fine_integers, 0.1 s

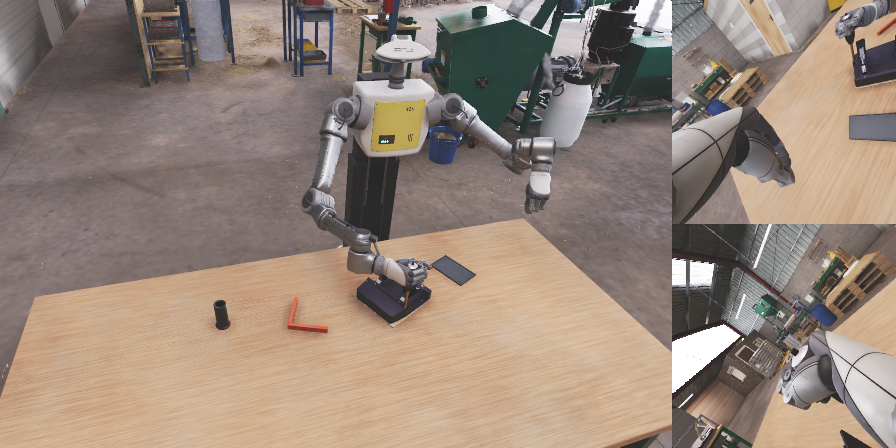R 774 -108 980, -2 100 4, 100 2 3, 0, tips 22 61 117, 21 38 77, 6 37 76, -10 33 70. L 606 344 1018, 0 0 -100, -92 40 0, 0, tips 19 -45 122, 20 -56 123, 7 -48 70, -11 -46 63. Base. Camera 1713 -692 1892, -78 22 -58, 25 97 4
77371,-10843,98014,-11506,-12175,-12353,0,2185,6084,11651,2119,3788,7712,610,3688,7632,-976,3325,7007,60650,34403,101774,-17185,26291,67,0,1882,-4548,12217,1966,-5582,12313,723,-4806,7046,-1118,-4557,6271,0,0,0

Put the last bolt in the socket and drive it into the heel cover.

77444,-10973,98100,-11480,-12145,-12368,0,2336,6831,11239,2243,4884,6014,591,4580,6222,-1055,4414,6003,60667,34388,101770,-17185,26292,70,0,1879,-4916,12090,1999,-5188,12116,718,-4819,7077,-1117,-4555,6278,0,17,0
